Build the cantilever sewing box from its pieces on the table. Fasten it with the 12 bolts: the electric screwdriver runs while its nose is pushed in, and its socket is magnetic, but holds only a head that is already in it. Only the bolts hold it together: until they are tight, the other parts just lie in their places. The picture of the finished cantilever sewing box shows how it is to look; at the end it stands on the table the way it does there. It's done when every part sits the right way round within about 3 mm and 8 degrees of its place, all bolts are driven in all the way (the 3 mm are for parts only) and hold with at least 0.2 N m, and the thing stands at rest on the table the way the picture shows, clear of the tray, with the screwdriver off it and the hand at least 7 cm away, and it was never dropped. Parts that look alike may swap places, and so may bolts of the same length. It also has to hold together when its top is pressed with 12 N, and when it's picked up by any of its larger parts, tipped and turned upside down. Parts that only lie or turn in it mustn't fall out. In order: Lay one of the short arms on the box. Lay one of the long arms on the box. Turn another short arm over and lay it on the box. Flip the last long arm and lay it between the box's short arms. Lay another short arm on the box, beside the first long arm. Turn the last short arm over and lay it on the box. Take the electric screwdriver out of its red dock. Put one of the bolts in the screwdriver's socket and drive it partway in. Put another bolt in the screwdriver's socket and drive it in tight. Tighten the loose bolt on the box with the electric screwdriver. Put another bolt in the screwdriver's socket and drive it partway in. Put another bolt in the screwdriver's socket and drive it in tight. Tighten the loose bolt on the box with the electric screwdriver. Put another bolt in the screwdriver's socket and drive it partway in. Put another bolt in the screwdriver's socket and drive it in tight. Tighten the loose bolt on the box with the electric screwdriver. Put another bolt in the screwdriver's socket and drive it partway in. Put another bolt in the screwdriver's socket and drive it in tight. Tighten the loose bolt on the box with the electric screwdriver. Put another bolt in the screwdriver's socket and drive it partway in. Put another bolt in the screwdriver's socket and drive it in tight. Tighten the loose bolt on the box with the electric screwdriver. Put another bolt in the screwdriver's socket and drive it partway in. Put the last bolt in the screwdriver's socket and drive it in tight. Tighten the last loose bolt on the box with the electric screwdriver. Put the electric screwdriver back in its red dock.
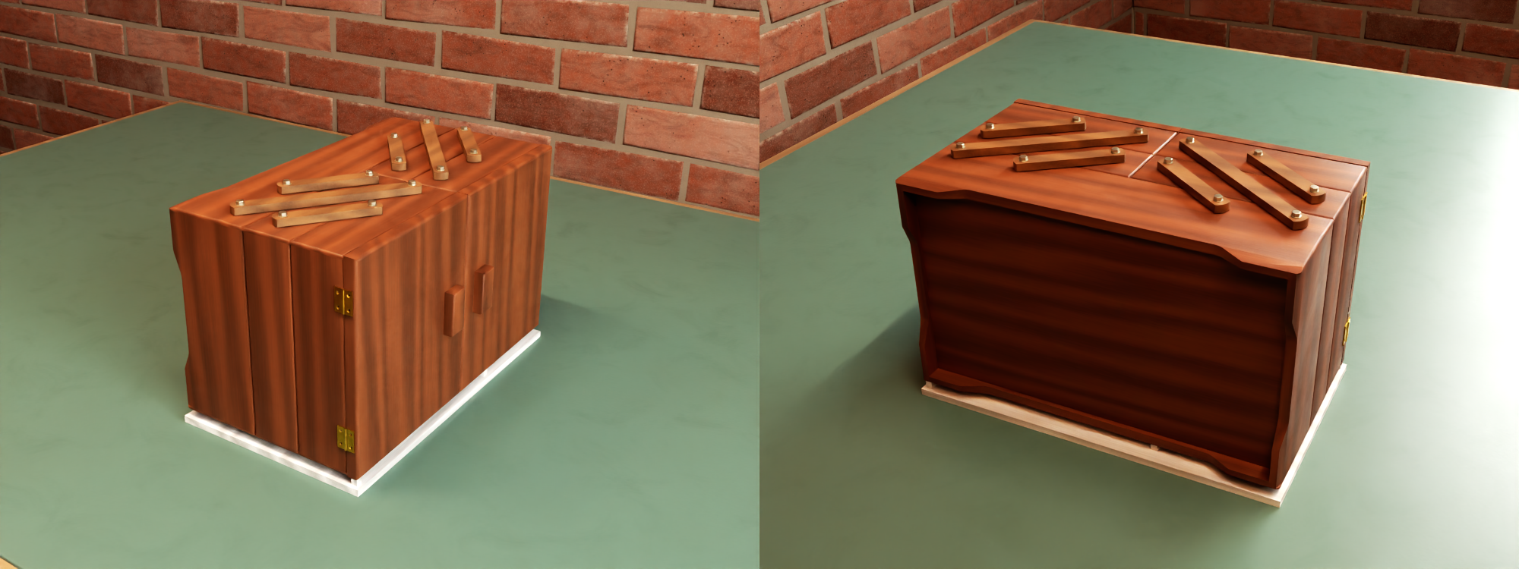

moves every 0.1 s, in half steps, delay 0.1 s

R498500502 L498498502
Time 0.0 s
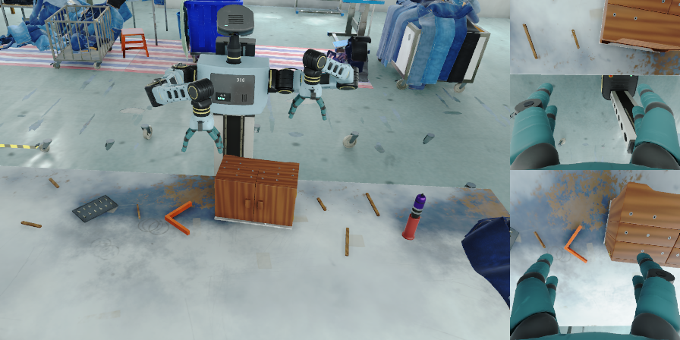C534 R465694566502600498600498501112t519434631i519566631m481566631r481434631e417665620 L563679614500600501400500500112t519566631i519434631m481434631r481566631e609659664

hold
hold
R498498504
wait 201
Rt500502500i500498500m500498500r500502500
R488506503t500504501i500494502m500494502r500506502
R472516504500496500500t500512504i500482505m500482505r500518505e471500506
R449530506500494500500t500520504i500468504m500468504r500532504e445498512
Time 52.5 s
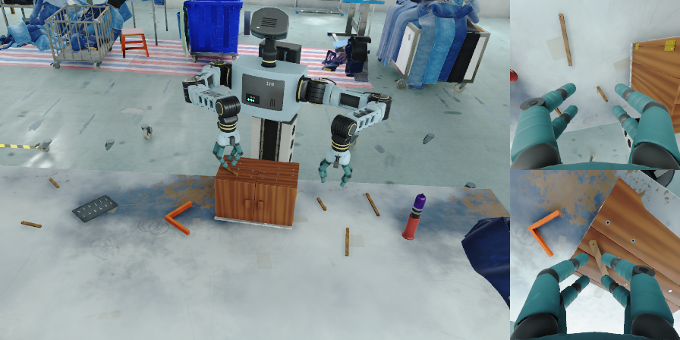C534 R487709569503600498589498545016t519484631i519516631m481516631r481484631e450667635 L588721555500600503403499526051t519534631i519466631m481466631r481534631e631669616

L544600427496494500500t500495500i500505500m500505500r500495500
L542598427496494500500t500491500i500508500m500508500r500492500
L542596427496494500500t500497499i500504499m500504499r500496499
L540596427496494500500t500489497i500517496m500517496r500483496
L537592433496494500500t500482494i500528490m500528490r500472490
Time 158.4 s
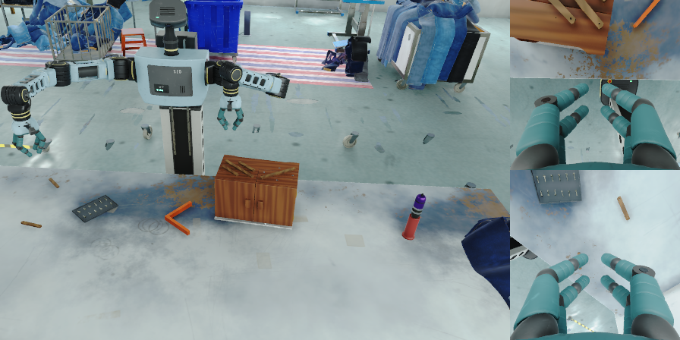C534 R304710575498600500431498427016t518483631i519516631m481516631r481484631e309662651 L487695615500600501400500500017t518517631i519483631m481483631r481517631e536672664

hold
hold
hold
hold
hold
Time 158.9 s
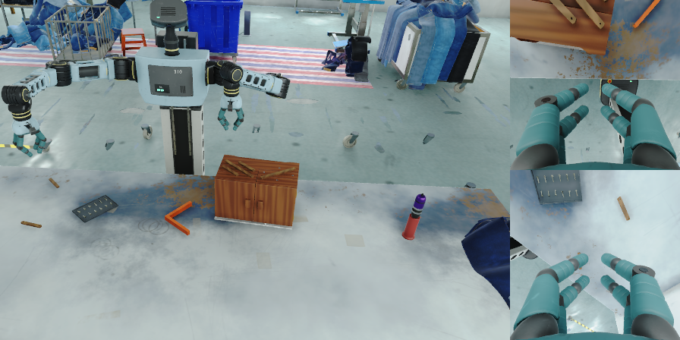C534 R305709575497600500431498427016t518483631i519516631m481516631r481484631e309662651 L488695615500600501400500500017t518517631i519483631m481483631r481517631e536672664

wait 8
R500502506
R499516516
R496536528
R491560543
R487580557
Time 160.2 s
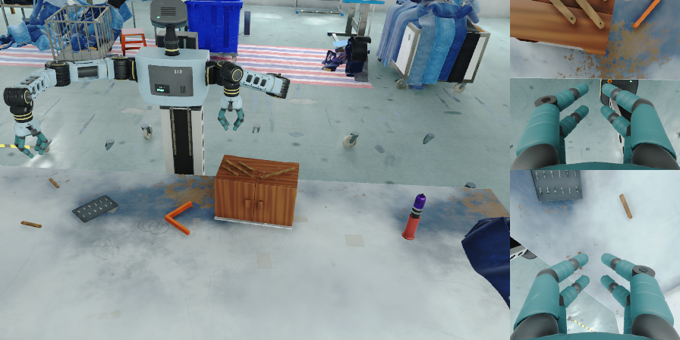C534 R304715578497600500431498427016t518483631i519516631m481516631r481484631e305665655 L488695615500600501400500500017t518517631i519483631m481483631r481517631e536672664

R485594567
R484600573
R484604575
R484606575
R486608577
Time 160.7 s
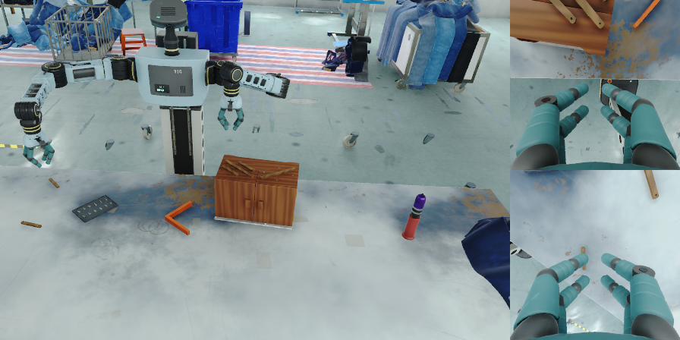C534 R301736592497600500431498427016t518483631i519516631m481516631r481484631e296672669 L488695615500600501400500500017t518517631i519483631m481483631r481517631e536672664

R486606577
R486600569
R487588557
R491572537
R496554520
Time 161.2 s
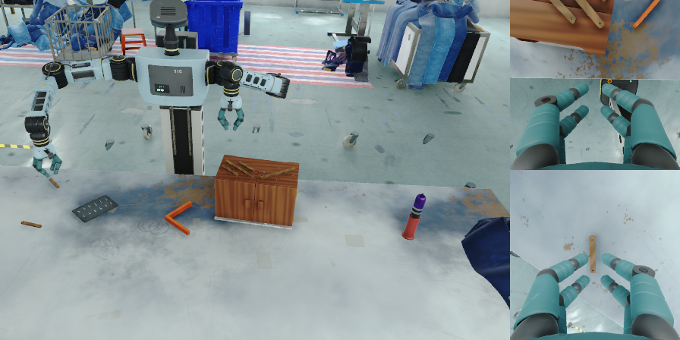C534 R298756605497600500431498427016t518483631i519516631m481516631r481484631e292676678 L488695615500600501400500500017t518517631i519483631m481483631r481517631e536672664

R499532508
hold
R500502502
hold
hold
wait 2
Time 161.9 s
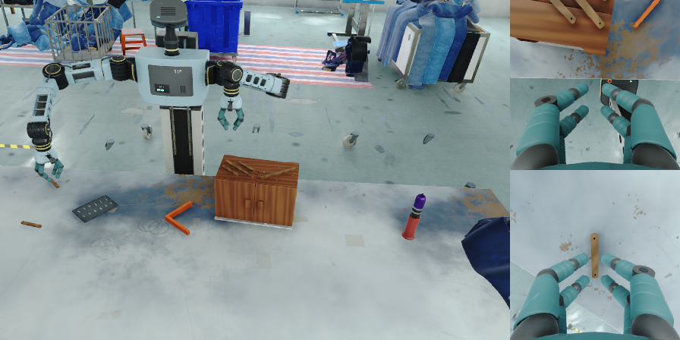C534 R298761606497600500431498427016t518483631i519516631m481516631r481484631e292677678 L488695615500600501400500500017t518517631i519483631m481483631r481517631e536672664

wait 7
R502500502
R504510500
R508524497500498500500
R508532497
R506530496
R504520498
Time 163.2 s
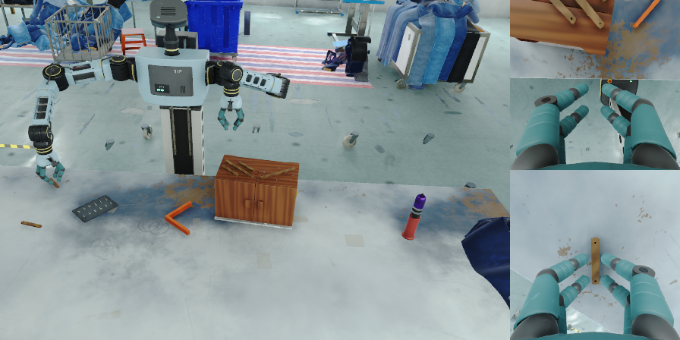C534 R299765605497600500432499427016t518483631i519516631m481516631r481484631e293678675 L488695615500600501400500500017t518517631i519483631m481483631r481517631e536672664

hold
hold
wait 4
Rt500505500i500495500m500494500r500506500
hold
Rt500505500i500495500m500494500r500506500
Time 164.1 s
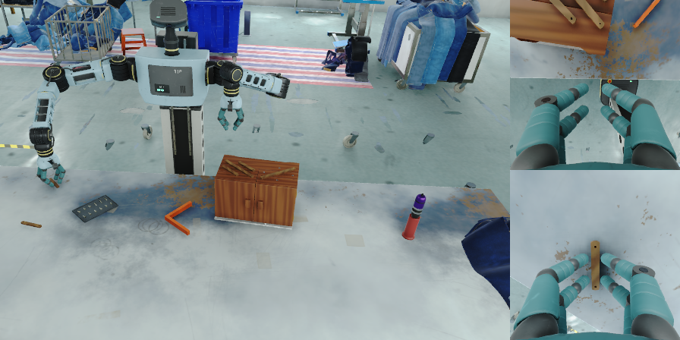C534 R299767605497600500432498427012t518486631i519514631m481514631r481486631e294679675 L488695615500600501400500500017t518517631i519483631m481483631r481517631e536672664

Rt500505500i500495500m500494500r500506500
Rt500505500i500495500m500499499r500501499
Rt500502499i500497499m500495498r500505498
Rt500504497i500492496m500489495r500511495
Rt500505498i500491496m500489496r500511496
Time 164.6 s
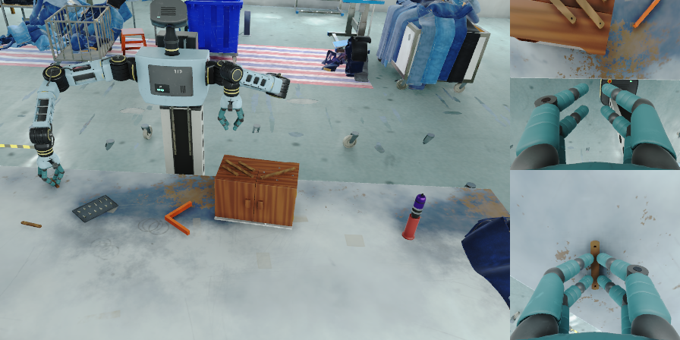C534 R299766605497600500432498427002t518491631i519510631m481510631r481491631e294679675 L488695615500600501400500500017t518517631i519483631m481483631r481517631e536672664

Ri500492497m500491497
Rt500504499i500493497m500491497r500508497
Rt500505498i500492497m500490496r500510496
Ri500491496m500489495r500511495
R500502502t500506497i500490495m500488494r500512494
Rt500507497i500488495m500487494r500513494
Ri500487494m500486493r500515493
Rt500508496i500486493m500484492r500516492
Rt500509495i500485492m500483491r500517491
Rt500510495i500484491m500482490r500518490
Ri500483490m500481489r500519489
R500500500t500511494i500482489m500480488r500520488
R500496500t500512494i500480489m500479488r500521488
R502492500t500513493i500479488m500478487r500523487
R502486500t500514493i500478487m500477486r500524486
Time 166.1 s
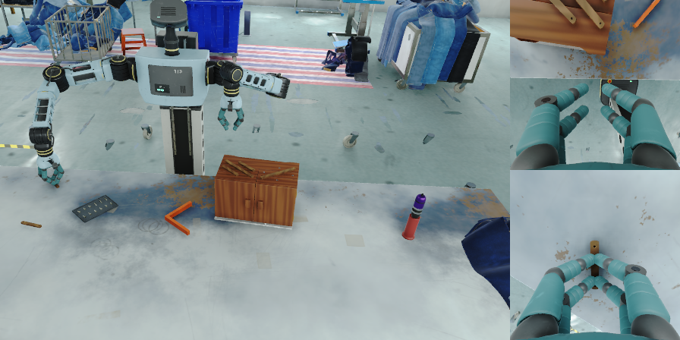C534 R299766605497600500432498427000t518494630i519506630m481506630r481494630e294679675 L488695615500600501400500500017t518517631i519483631m481483631r481517631e536672664

R502480500t500514492i500477486m500476485r500525485
R502474502t500515492i500476485m500475484r500525484
R502468502t500516491i500475484m500474483r500526483
R500472502i500474483m500473482r500527482
R500482502t500517490i500473482m500472481r500528481
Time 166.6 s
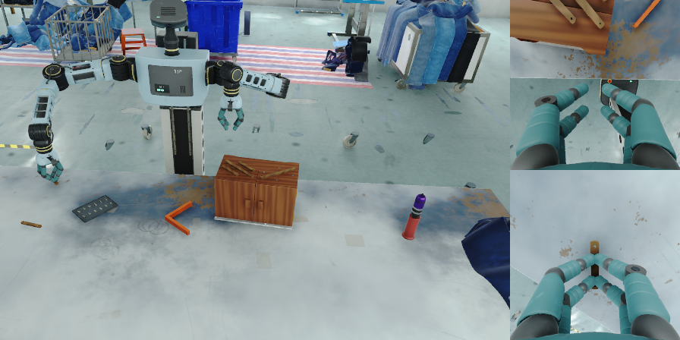C534 R299761605497600500432498427000t518494630i519506630m481506630r481494630e293677676 L488695615500600501400500500017t518517631i519483631m481483631r481517631e536672664

Rt500518489i500472481m500471480r500529480
Rt500519489i500471480m500470479r500530479
Rt500519488i500470479m500469478r500531478
Rt500520488i500470478m500468477r500532477
Rt500521487i500469477m500467476r500533476
Ri500468475m500466474r500534474
Rt500522485i500467474m500465473
Ri500466473m500465472r500535472
Rt500523484m500464471r500536471
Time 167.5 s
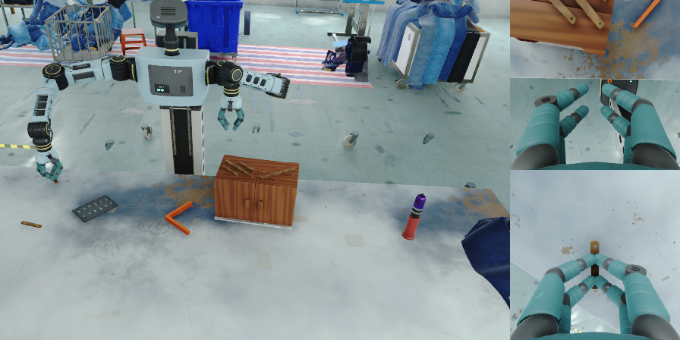C534 R299760605497600500432498427000t518494629i519506630m481506630r481494630e293677677 L488695615500600501400500500017t518517631i519483631m481483631r481517631e536672664

R508494501500504500500i500465472
R524486500500512500500e500490496
R546478500498520500500
R568468499500530500500
R586462499500536500500
